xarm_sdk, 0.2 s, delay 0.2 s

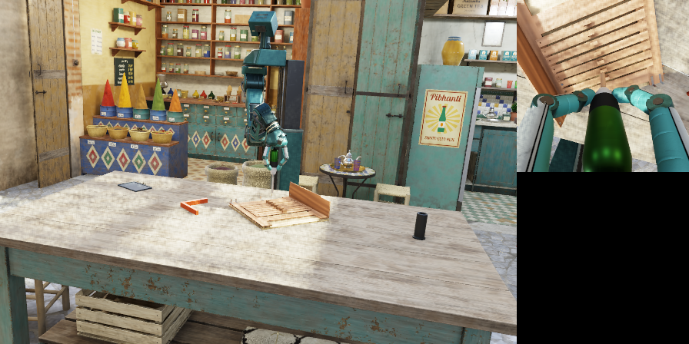R 60 516 186, 3 8 -100, 85 -52 -2, 25, tips 0 -19 151, 19 11 151, -18 11 151. Base. Camera 468 2332 605, -18 -96 -23, -98 17 5
arm.set_servo_cartesian([60.2, 515.6, 186.1, -179.1, -4.6, 58.7])
arm.set_gripper_position(143)
arm.move_thumb(0.0, -19.3, 151.0)
arm.move_index(18.8, 10.8, 151.1)
arm.move_middle(-18.4, 10.6, 151.0)
base.move(0.0, 0.0, 0.0)

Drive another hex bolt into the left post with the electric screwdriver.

arm.set_servo_cartesian([-31.1, 510.2, 182.3, -179.8, -1.2, 57.8])
arm.set_gripper_position(57)
arm.move_thumb(2.0, 1.8, 139.2)
arm.move_index(-19.3, -2.2, 126.1)
arm.move_middle(20.6, 0.6, 126.0)
